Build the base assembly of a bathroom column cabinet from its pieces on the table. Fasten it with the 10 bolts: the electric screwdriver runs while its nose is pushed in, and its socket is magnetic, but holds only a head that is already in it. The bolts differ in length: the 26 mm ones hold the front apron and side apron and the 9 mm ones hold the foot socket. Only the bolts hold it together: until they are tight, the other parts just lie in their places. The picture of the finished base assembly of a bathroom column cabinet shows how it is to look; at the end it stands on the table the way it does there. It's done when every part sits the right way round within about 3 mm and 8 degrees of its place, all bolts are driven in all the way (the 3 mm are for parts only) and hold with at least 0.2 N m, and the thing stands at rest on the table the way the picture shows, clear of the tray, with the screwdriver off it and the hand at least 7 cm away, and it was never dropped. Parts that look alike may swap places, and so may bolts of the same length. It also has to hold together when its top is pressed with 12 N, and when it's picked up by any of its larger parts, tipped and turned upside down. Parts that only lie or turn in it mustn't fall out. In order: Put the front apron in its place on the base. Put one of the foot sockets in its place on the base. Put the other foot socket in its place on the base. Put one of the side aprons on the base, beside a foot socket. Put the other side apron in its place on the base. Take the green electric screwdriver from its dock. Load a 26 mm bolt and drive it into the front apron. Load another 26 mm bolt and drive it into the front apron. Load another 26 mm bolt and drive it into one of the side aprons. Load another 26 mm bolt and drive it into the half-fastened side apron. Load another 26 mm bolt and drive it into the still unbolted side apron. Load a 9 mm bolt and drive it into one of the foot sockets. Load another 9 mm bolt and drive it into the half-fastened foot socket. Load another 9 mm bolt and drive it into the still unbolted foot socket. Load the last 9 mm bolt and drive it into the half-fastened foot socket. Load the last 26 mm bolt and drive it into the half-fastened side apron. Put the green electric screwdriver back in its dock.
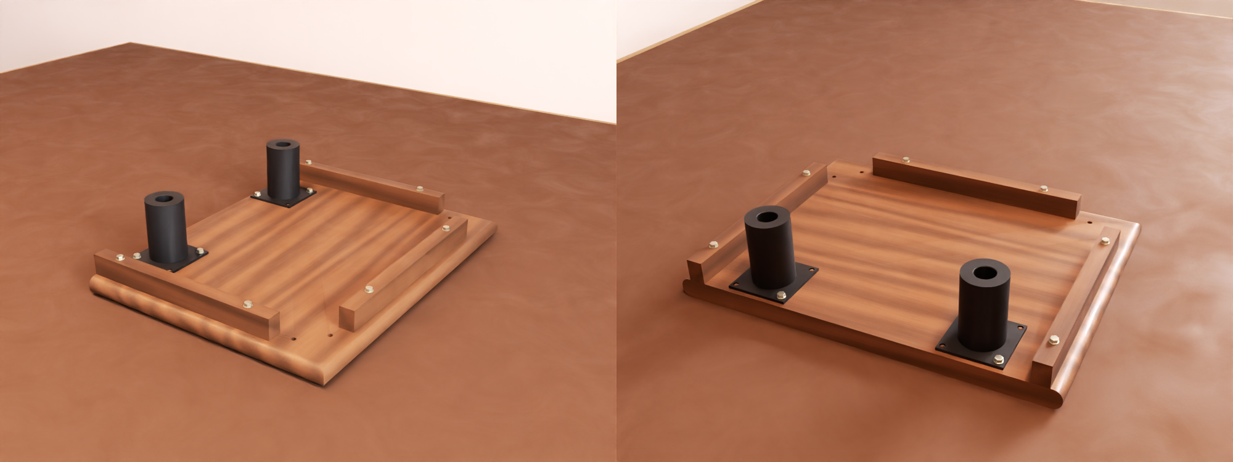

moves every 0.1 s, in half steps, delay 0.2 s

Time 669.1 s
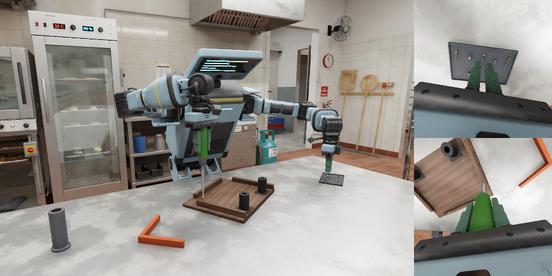C511 R498554462500600500431500427034e429516494 L641598540500600500558500581010e640536616

R500506500
hold
hold
hold
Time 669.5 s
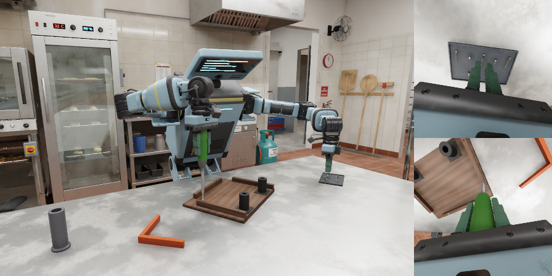C511 R498556462500600500431500427034e429517493 L641598539500600500558500581010e640536616

hold
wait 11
R500500500
R500502500
R500506500
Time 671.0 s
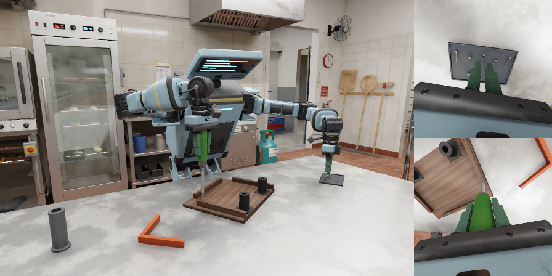C511 R498556462500600500431500427034e429517493 L641598539500600500558500581010e640536616

R499508502
R499508502
R499508502
R499508502
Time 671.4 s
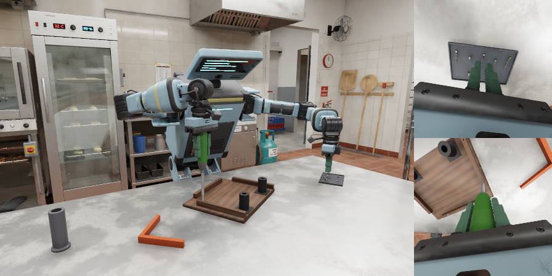C511 R498558462500600500431500427034e429518493 L641598539500600500558500581010e640536616

R500508500
R500508500
R500510500
R500508500
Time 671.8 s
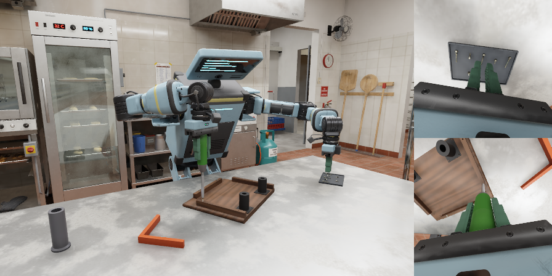C511 R498560462500600500431500427034e428519493 L641598539500600500558500581010e640536616

R500506500
R500498500
hold
hold
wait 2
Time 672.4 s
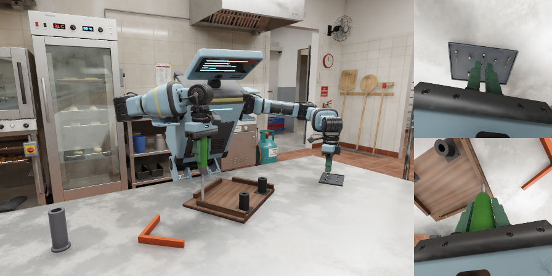C511 R498562462500600500431500427034e428520493 L641598539500600500558500581010e640536616

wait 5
R500502500
R500506500
R500510500
R500512500
hold
hold
hold
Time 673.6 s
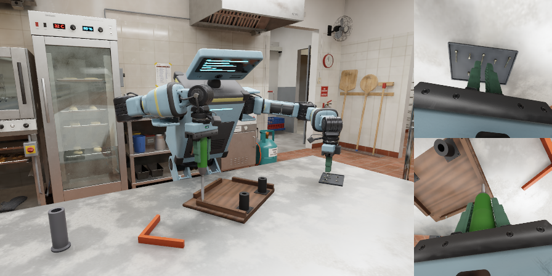C511 R498562462500600500431500427034e428520493 L641598540500600500558500581010e640536616

hold
Re504526497
hold
R499512502502500501500
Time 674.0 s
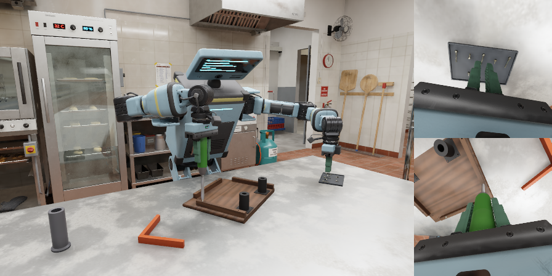C511 R498562462500600499431499427034e428520493 L641598540500600500558500581010e640536616

hold
hold
hold
hold
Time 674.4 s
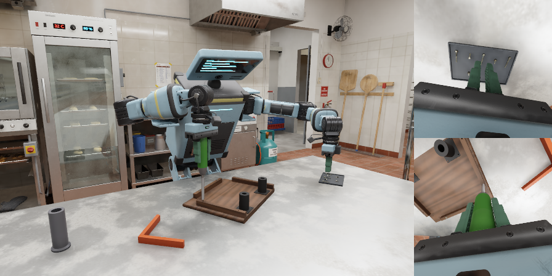C511 R498562462500600499431499427034e429523493 L641598540500600500558500581010e641536616

R500510500
hold
R499510502
R497510501
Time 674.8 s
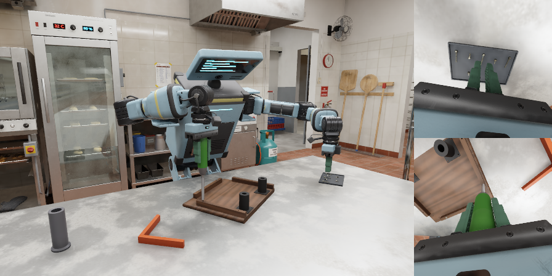C511 R498563462500600499431500427034e429523493 L641598540500600500558500581010e641536616

hold
hold
R500512500
hold
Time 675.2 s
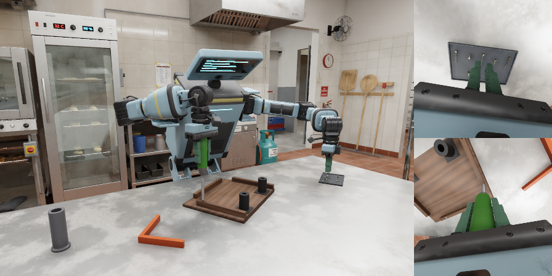C511 R498563462500600499431500427034e429523493 L641598540500600500558500581010e640536616

hold
hold
hold
hold
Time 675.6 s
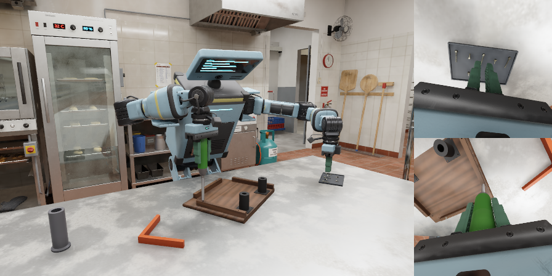C511 R498563462500600499431500427034e429523493 L641598540500600500558500581010e641536616

R497510501
hold
hold
R500512500
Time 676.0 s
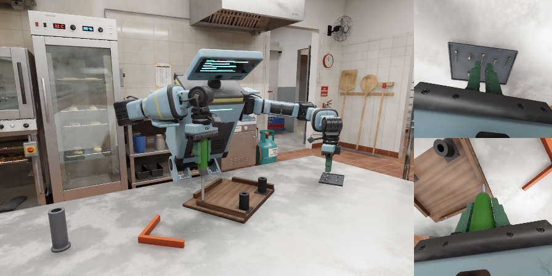C511 R498563462500600499431500427034e429523493 L641598540500600500558500581010e640536616

hold
hold
hold
hold
